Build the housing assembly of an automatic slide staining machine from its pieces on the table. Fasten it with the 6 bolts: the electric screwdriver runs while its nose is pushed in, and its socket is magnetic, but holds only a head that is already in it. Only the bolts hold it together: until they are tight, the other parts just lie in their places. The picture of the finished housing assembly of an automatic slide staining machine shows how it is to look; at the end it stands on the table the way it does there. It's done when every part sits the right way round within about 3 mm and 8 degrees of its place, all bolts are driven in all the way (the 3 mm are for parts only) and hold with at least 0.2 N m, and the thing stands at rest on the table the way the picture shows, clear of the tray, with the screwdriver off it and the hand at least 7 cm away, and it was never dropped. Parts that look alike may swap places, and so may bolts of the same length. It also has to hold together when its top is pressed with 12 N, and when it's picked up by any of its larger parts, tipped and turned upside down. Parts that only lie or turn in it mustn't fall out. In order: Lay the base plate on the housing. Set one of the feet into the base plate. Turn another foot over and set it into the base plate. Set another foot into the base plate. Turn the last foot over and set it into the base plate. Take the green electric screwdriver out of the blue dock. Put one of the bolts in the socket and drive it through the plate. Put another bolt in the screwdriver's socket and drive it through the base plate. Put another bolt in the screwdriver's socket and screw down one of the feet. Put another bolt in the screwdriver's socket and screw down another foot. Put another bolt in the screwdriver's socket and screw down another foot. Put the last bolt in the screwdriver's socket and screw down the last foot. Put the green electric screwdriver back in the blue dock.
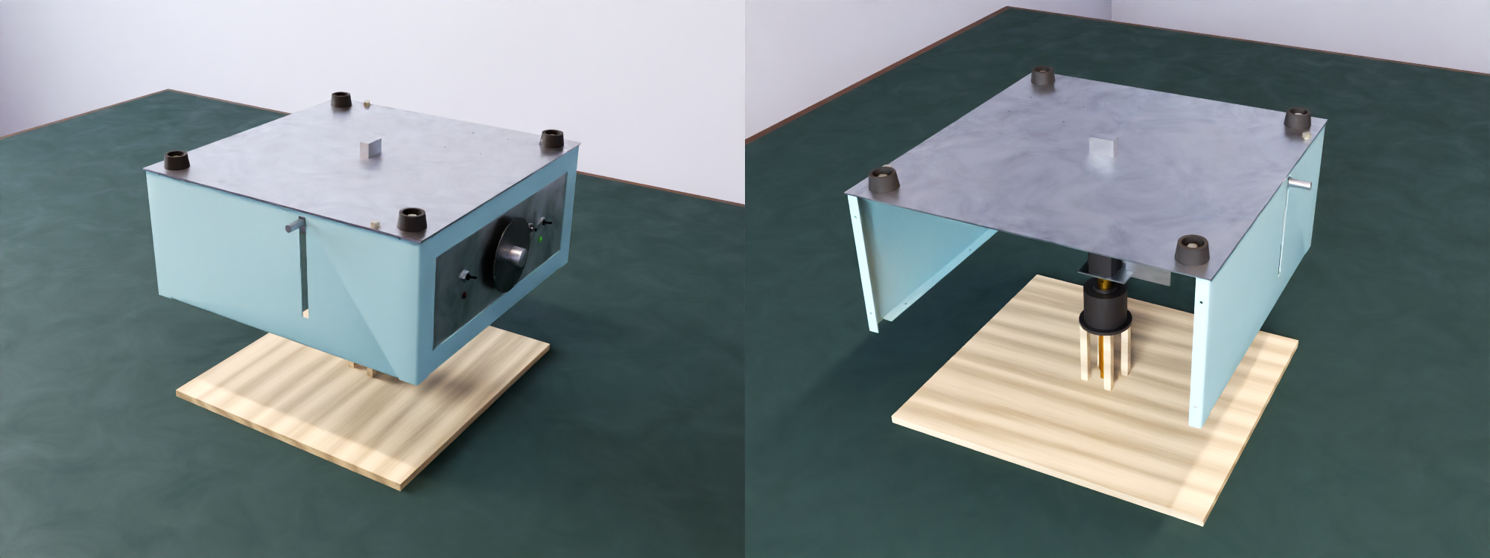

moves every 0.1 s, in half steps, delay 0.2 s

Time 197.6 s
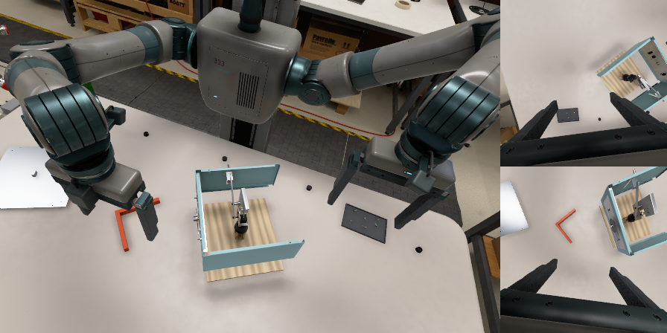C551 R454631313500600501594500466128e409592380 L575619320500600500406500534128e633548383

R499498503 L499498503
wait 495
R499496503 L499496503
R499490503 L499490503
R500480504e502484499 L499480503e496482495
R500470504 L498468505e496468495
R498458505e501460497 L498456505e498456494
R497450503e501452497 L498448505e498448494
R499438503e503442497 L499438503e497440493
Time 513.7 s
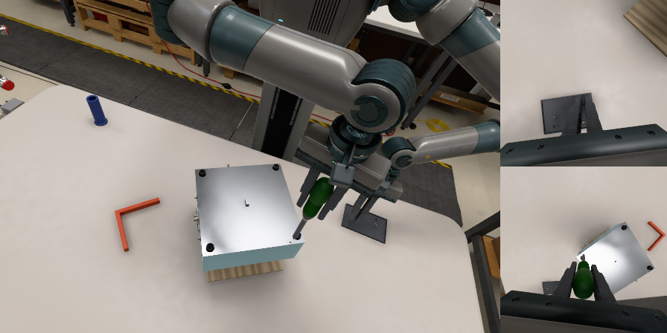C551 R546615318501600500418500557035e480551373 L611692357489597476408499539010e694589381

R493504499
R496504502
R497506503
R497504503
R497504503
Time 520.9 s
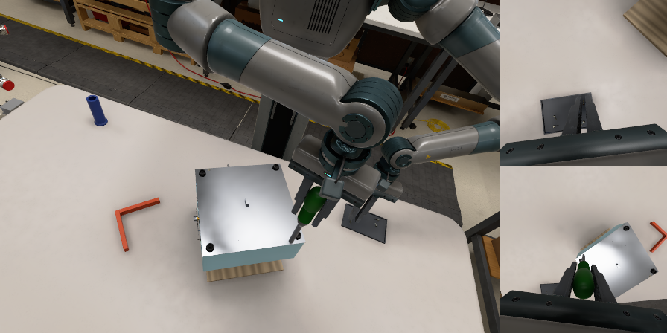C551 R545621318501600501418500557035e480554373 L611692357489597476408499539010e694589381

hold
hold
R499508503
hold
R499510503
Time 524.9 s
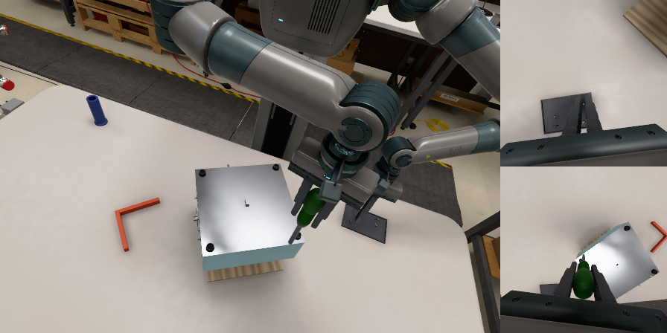C551 R545622317501600501418500557035e480555373 L611692357489597476408499539010e694589381

hold
hold
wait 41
R499498503 L498508501496504502500
R499484503 L500520500493508503500
R500464504 L500532500489512505500
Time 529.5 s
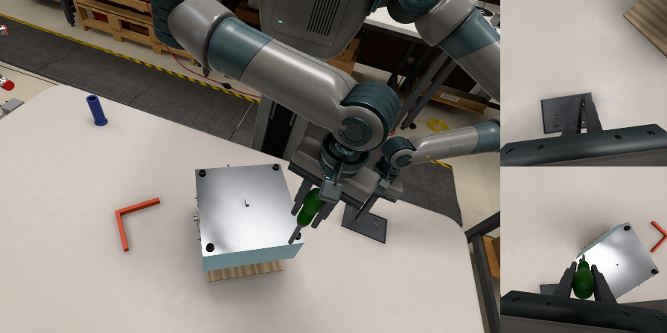C551 R545622318501600501418500557035e480553373 L611692357489597476408499539010e694590381

R500450504 L499538498487514505500
R500436504 L498534501489510505500
R498442505 L499526503
R500460504 L499516503
R499478503
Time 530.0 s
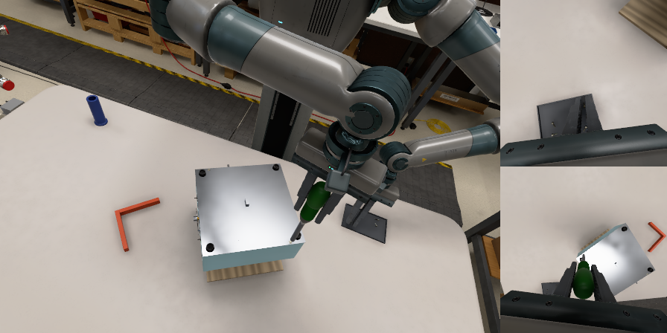C551 R545616317501600500418500557035e480549374 L611699356485594471411500546010e695592384

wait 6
L498500501
L498498501
L498500501
L498502501
hold
hold
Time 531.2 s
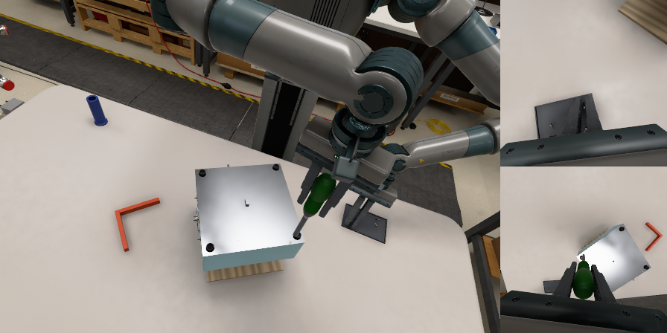C551 R545611318501600500418500557035e480546374 L611700356484594470411500546010e694593384

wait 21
L498502501500500500490
hold
hold
hold
L497500503
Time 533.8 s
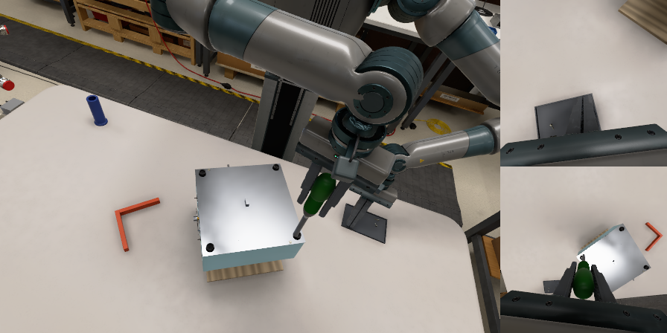C551 R545611318501600500418500557035e480546374 L611700356484594470411500546002e694593384

L497486503
R500496506 L496472502
R507492521 L494454502501498502500
R518490543 L487444505504496505500
R534484572 L470438512518484517500
R549482597 L451436518533472527500
R557478613 L440438523549460534500
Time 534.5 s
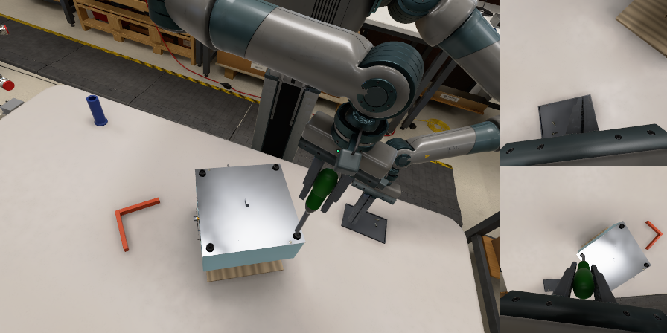C551 R547610321501600500418500557035e479546374 L610693357483594471411497545002e696590384

R559478623 L436440524558454536500
R560478624 L435444527565450536500
R558480625 L435446525570450534500
R559482627 L436446524574452528500
R558484625503500501500 L437444522577452524500e482496473
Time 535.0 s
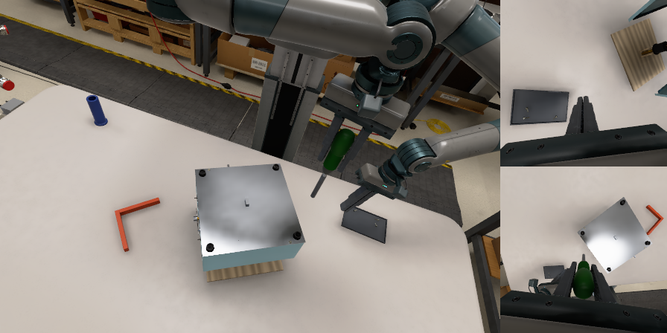C551 R559607345500600499418501557035e479543374 L598681361465594499407465509002e697584382

R555492618 L440444523579454519500
R548502601 L443442524582458514500
R536512576 L441438524584462509500
R522518549 L439434525584466504500
R509520527 L435428525582470499500
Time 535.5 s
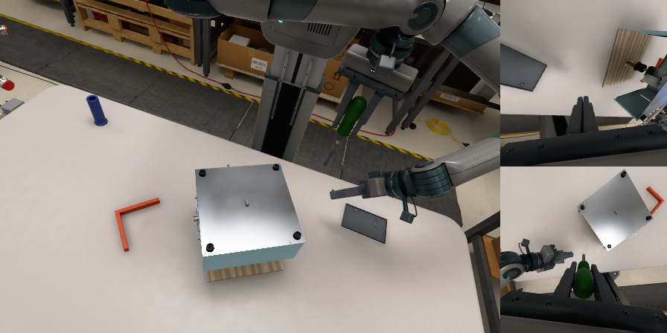C551 R571606368499600500418500557035e486540374 L586670366446577534418463456002e693584377

R504520514 L436426522576476497500
R499512507 L447428520559484497500
L463438515538490497500
R500498504 L480458510519496499500
hold
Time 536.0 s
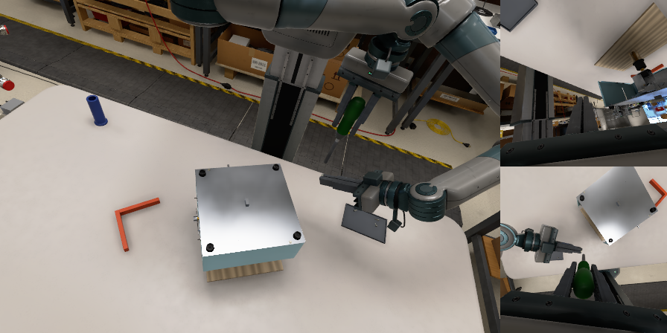C551 R573610373500600501418499557035e488542373 L574656370438553559429496429002e685590370

hold
hold
hold
hold
hold
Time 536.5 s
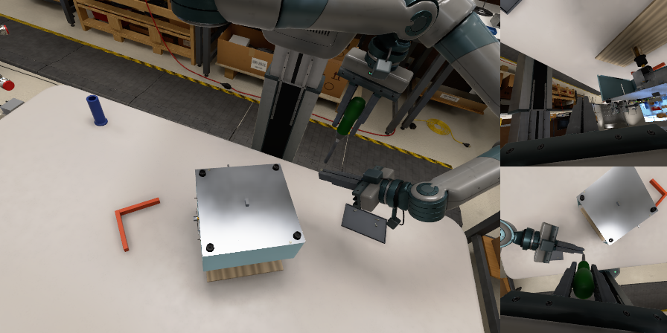C551 R573610373500600501418499557035e488542373 L572652370438550561430500429002e684590369

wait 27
R497506499
R492522492
R491532489
R492532492
R497520497
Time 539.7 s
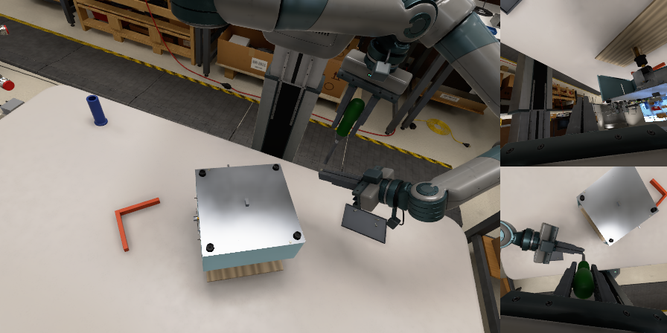C551 R573611372500600501418499557035e488543373 L572652370438550561430500429002e684590369

R498508501
hold
hold
hold
hold
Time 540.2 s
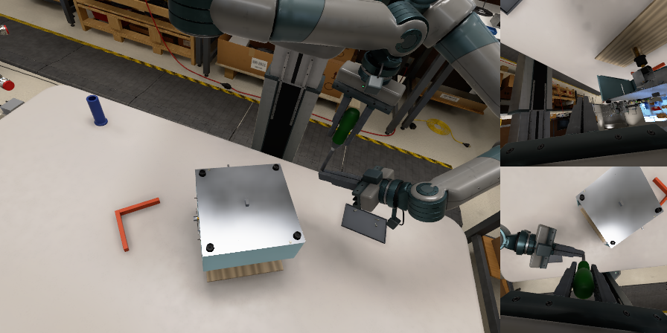C551 R572616371500600501418499557035e487546373 L572652370438550561430500429002e684590369

R499498503
hold
R499498503498498501500
R500498504497474499500
R498498505497442499500
R498498505499414498500
R497498503500402500500
R499500503498400501500
